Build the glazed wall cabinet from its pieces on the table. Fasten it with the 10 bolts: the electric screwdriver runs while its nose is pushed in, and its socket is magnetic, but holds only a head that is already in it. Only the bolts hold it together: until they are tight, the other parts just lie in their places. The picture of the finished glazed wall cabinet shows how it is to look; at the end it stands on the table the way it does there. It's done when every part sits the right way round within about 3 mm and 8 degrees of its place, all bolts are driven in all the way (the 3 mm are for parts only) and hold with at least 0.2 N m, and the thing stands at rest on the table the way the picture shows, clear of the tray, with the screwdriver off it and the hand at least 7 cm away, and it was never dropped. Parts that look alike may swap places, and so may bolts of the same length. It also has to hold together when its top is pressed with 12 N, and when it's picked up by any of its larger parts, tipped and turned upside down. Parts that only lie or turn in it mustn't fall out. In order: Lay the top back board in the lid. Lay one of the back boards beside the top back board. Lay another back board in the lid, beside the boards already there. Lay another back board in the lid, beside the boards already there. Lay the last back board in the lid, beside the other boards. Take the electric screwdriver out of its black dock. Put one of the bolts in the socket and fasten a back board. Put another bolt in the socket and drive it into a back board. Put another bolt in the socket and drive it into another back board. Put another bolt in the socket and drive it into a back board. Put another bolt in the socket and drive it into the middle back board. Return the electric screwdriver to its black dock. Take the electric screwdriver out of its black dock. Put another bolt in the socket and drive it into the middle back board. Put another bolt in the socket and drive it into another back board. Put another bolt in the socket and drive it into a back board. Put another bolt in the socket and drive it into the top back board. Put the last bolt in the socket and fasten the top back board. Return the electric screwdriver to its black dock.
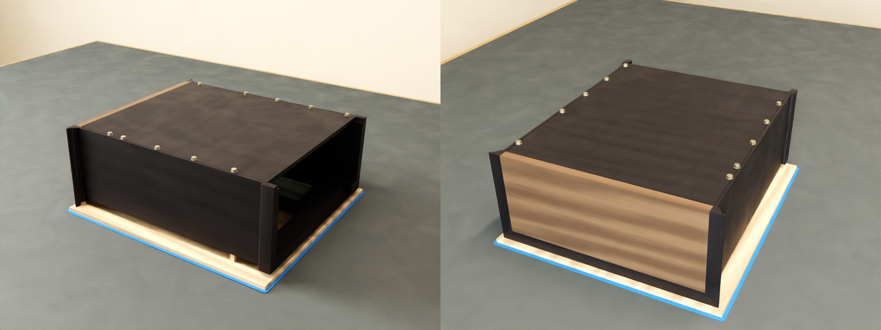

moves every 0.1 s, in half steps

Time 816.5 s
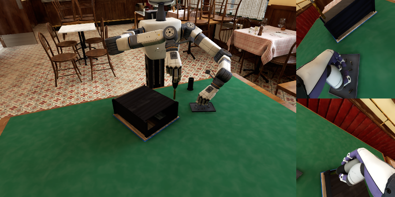C533 R532602454502600503504503400026t514522624i524562626m505564626r490543556l478542551e450568497 L579663480492599513585500553003t518466606i518440608m506456574r490460566l479461559e633616561

R500502500
R499504502
R500502500
R500502500
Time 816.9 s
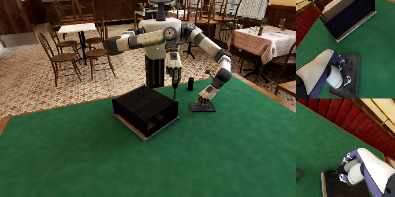C533 R532603454502600503504503400026t514522624i524562626m505564626r490543556l478542551e450569497 L579663480492599513585500553003t518466606i518440608m506456574r490460566l479461559e633616561

R502504501
R501506502t501525493
R499506502
R500506500
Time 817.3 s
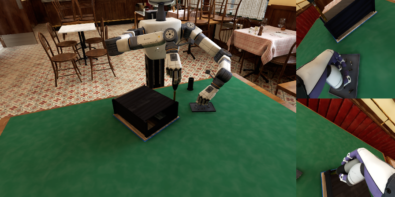C533 R532604454502600503504503400026t514522624i524562626m505564626r490543556l478542551e450570497 L579663480492599513585500553003t518466606i518440608m506456574r490460566l479461559e633616561

R500504500
R500498500
hold
R500498500
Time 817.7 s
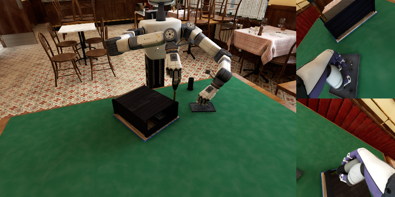C533 R532604454502600503504503400026t514522624i524562626m505564626r490543556l478542551e450570497 L579663480492599513585500553003t518466606i518440608m506456574r490460566l479461559e633616561

hold
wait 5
Rt501528491i498487496m500486494
R500502500t502531489i498486495m500485493
R500506500i498485495m500484493
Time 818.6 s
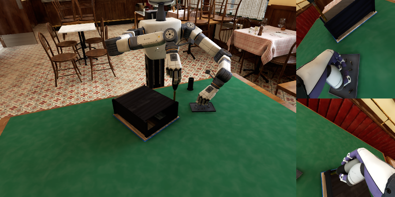C533 R532604454502600503504503400026t514523624i524562626m505564626r490543556l478542551e450570497 L579663480492599513585500553003t518466606i518440608m506456574r490460566l479461559e633616561

R500508500
R500510500t502531489
R500510500500502500500
hold
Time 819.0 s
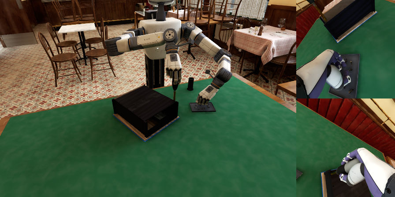C533 R532605454502600503504503400026t514523624i524562626m506564626r490543556l478542551e450570497 L579663480492599513585500553003t518466606i518440608m506456574r490460566l479461559e633616561

R500510500
Rt503532489
hold
R500510500
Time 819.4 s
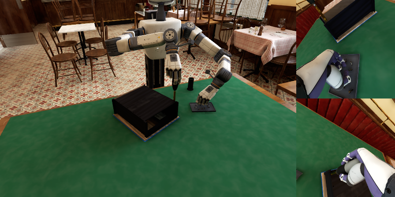C533 R532605454502600502503502400026t513523624i524562626m506564626r490543556l478542551e450570497 L579663480492599513585500553003t518466606i518440608m506456574r490460566l479461559e633616561

hold
R500510500502502501500
R501510498
hold
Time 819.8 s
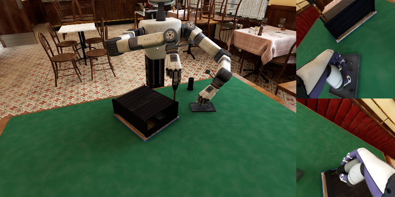C533 R532605454502600503503503400026t513523624i524562626m506564626r490543556l478542551e450570497 L579663480492599513585500553003t518466606i518440608m506456574r490460566l479461559e633616561

R501512498t504532489
hold
R500510500
hold
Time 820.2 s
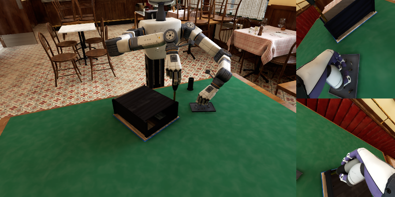C533 R532606454502600503503503400026t514523624i524562626m506564626r490543556l478542551e450571497 L579663480492599513585500553003t518466606i518440608m506456574r490460566l479461559e633616561

R501510502
R499510502
R499510502500502500500
R498512499
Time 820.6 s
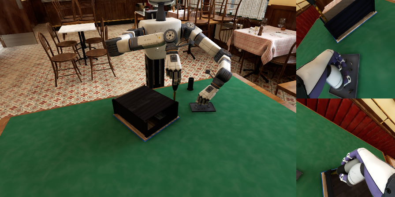C533 R532606454502600503502502400026t514523624i524562626m506564626r490543556l478542551e450571497 L579663480492599513585500553003t518466606i518440608m506456574r490460566l479461559e633616561

hold
hold
hold
R499510498t504532489
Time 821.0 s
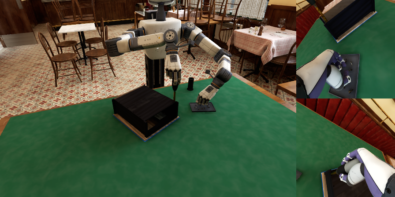C533 R532606454502600502502502400026t514523624i524562626m506564626r490543556l478542551e450571497 L579663480492599513585500553003t518466606i518440608m506456574r490460566l479461559e633616561

hold
R501510498
Rt504532489
R500512500
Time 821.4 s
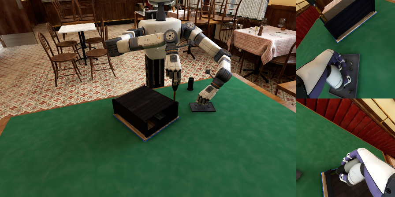C533 R532606454502600503502503400026t514523624i524562626m506564626r490543556l478542551e450571497 L579663480492599513585500553003t518466606i518440608m506456574r490460566l479461559e633616561

R500512500500502500500
Ri497485494
hold
hold
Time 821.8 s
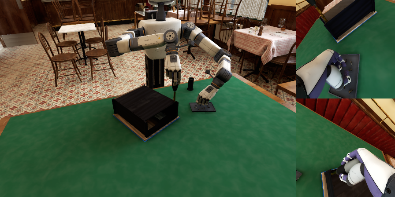C533 R532606454502600502501502400026t514523624i524561625m506564626r490543556l478542551e450571497 L579663480492599513585500553003t518466606i518440608m506456574r490460566l479461559e633616561

Rt505532489i497485495
hold
R501510498502502501500
R501512498
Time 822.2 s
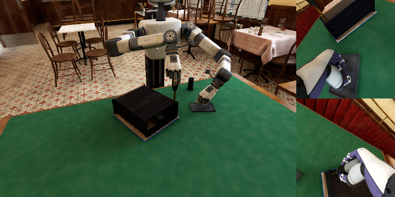C533 R532606454502600503501503400025t512523624i524561625m506564626r490543556l478542551e450571497 L579663480492599513585500553003t518466606i518440608m506456574r490460566l479461559e633616561

Ri497486495
R498498499500500500500t511532489i497488495
hold
hold
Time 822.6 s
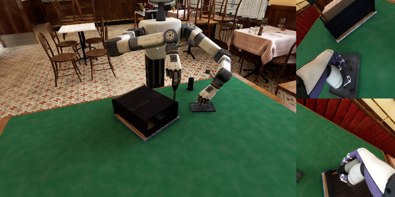C533 R532606454503600503501503400025t513523624i524561625m506565626r490543556l478542551e450571497 L579663480492599513585500553003t518466606i518440608m506456574r490460566l479461559e633616561

hold
hold
Ri497486495
Rt508532489
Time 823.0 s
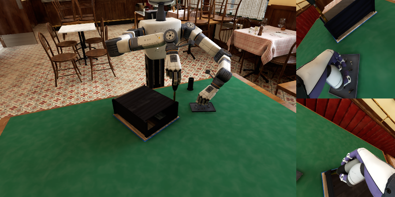C533 R532606454503600503501503400025t513523624i524561625m506565626r490543556l478542551e450571497 L579663480492599513585500553003t518466606i518440608m506456574r490460566l479461559e633616561

hold
hold
hold
hold
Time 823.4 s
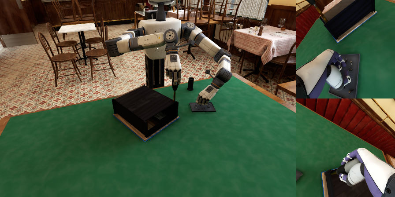C533 R532606454503600503501503400025t514523624i524561626m506564626r490543556l478542551e450571497 L579663480492599513585500553003t518466606i518440608m506456574r490460566l479461559e633616561

hold
hold
hold
hold
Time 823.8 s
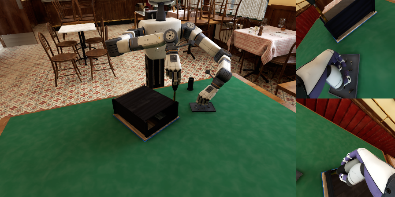C533 R532606454503600503501503400025t514523624i524561626m506564626r490543556l478542551e450571497 L579663480492599513585500553003t518466606i518440608m506456574r490460566l479461559e633616561

Rt507531489
R501500498t506530490i497486495m500485494
R501496498t506529491i497487495m500486494
R502494501t506528491
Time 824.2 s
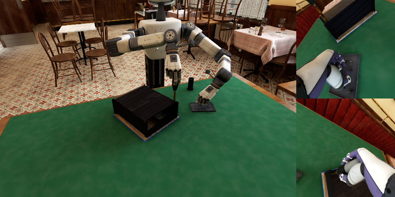C533 R532606454502600503501503400026t514522624i524561626m506564626r490543556l478542551e450571497 L579663480492599513585500553003t518466606i518440608m506456574r490460566l479461559e633616561

R502490501t506527492
R499482502i497488496m500487495
R499474502
R499466502t504526492
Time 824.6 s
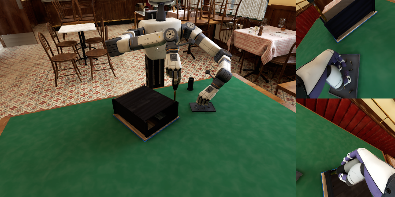C533 R532603453503600503501503400026t517523624i524562626m506564626r490543556l478542551e450570497 L579663480492599513585500553003t518466606i518440608m506456574r490460566l479461559e633616561

R499474502
Rt502526492
R500494500
Rt501526492
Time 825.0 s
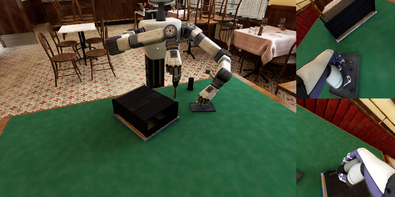C533 R532600454503600503501503400026t517522624i524562626m506564626r490543556l478542551e451568497 L579663480492599513585500553003t518466606i518440608m506456574r490460566l479461559e633616561

Rm500488495
hold
hold
hold
Rt501525493
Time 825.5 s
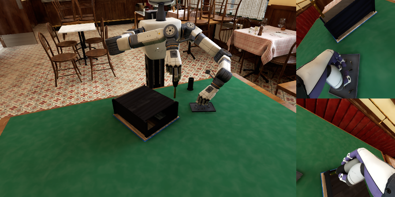C533 R532600454503600503501503400026t516522624i524562626m507564626r490543556l478542551e451568497 L579663480492599513585500553003t518466606i518440608m506456574r490460566l479461559e633616561

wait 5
Ri498488496
hold
hold
Rt501526493
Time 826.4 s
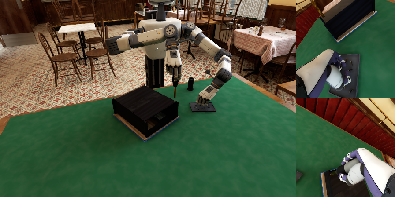C533 R532600454503600503501503400026t516522624i524562626m507564626r490543556l478542551e451568497 L579663480492599513585500553003t518466606i518440608m506456574r490460566l479461559e633616561

hold
hold
Rt501525492
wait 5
Rt500525493
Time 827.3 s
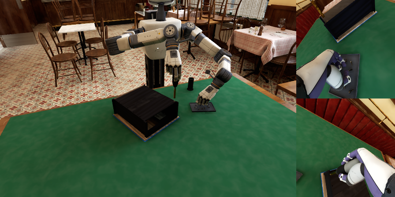C533 R532600454503600503501503400026t515522624i524562626m507564626r490543556l478542551e451568497 L579663480492599513585500553003t518466606i518440608m506456574r490460566l479461559e633616561

hold
hold
hold
hold
hold
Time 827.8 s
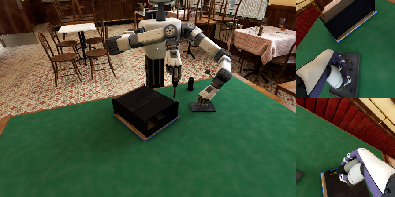C533 R532600454503600503501503400026t515522624i524562626m507564626r490543556l478542551e451568497 L579663480492599513585500553003t518466606i518440608m506456574r490460566l479461559e633616561

hold
hold
hold
Rt502525492
hold
hold
hold
hold
hold
hold
hold
hold
hold
hold
hold
hold
hold
Ri498489496m499487494
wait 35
L499502502
L499506504
L497510503
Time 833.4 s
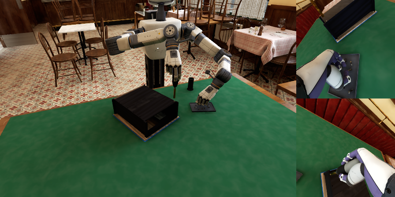C533 R532600454503600503501503400026t515522624i524562626m507564626r490543556l478542551e451568497 L579664480492599513585500553003t518466606i518440608m506456574r490460566l479461559e633616561

L497512503
L497512503
L497510503
L497510503
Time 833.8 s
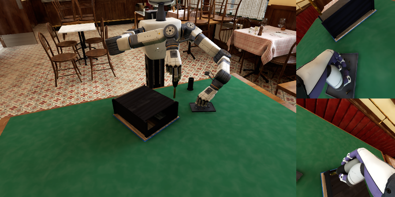C533 R532600454503600503501503400026t515522624i524562626m507564626r490543556l478542551e451568497 L578666481492599513585500553003t518466606i518440608m506456574r490460566l479461559e632617562

L499512502
L499512502
L500510500
L498508501
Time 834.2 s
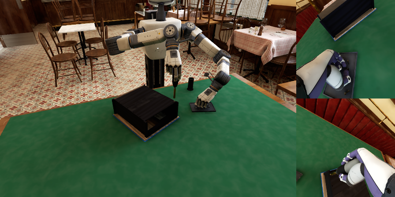C533 R532600454503600503501503400026t515522624i524562626m507564626r490543556l478542551e451568497 L578668481492599513585500553003t518466606i518440608m506456574r490460566l479461559e632618562

L499508502
Rt503525493 L499508502
L500500500
hold
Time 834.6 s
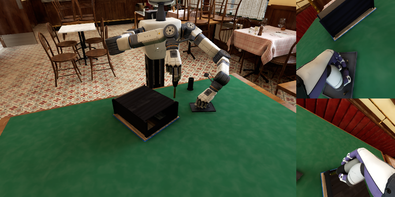C533 R532600454503600503501503400026t515522624i524562626m507564626r490543556l478542551e451568497 L578668481492599513585500553002t518466606i518440608m506456574r490460566l479461559e632618562

hold
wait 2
Rt501525492
hold
hold
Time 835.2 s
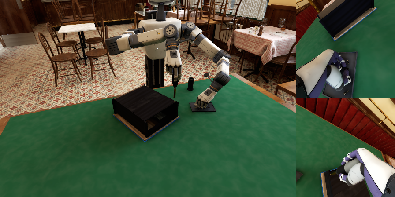C533 R532600454503600503501503400026t515522624i524562626m507564626r490543556l478542551e451568497 L578668481492599513585500553002t518466606i518440608m506456574r490460566l479461559e632618562

hold
Rt502525493
hold
L502502501t500497500i501504500
L502504501t500496500i501505500
hold
Lt500498500i500505500
